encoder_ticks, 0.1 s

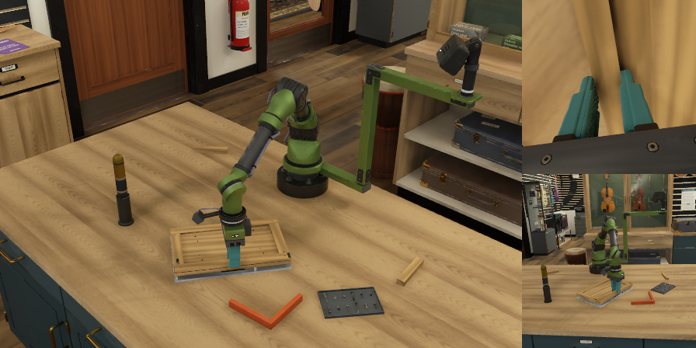R joints -33 44 -19 83 -1 64 -154, 467 175 45, 0 0 -100, -57 -82 0, 25. Camera 1329 1145 1051, -61 -61 -50, -71 70 0
1671,2553,1830,2996,2038,2778,301,25

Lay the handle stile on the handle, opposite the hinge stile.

1674,2558,1832,2987,2031,2791,295,1
